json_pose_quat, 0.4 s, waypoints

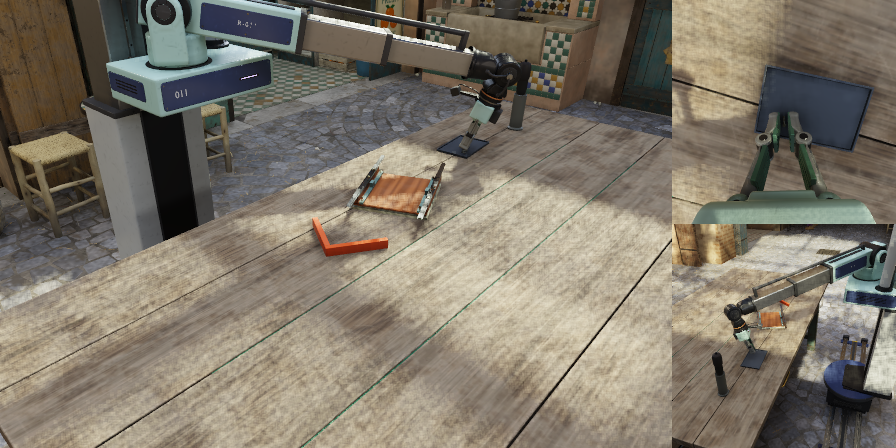R 547 581 30, -32 -11 -94, -32 95 0, 10. Base. Camera 1292 -750 610, -60 63 -50, 73 68 0
{"arm": {"position": [0.547, 0.581, 0.030], "rotation": [0.171, 0.160, -0.972, 0.030], "gripper": 0.010}, "base": [0.000, 0.000, 0.000]}

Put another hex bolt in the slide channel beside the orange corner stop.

{"arm": {"position": [0.547, 0.581, 0.025]}}
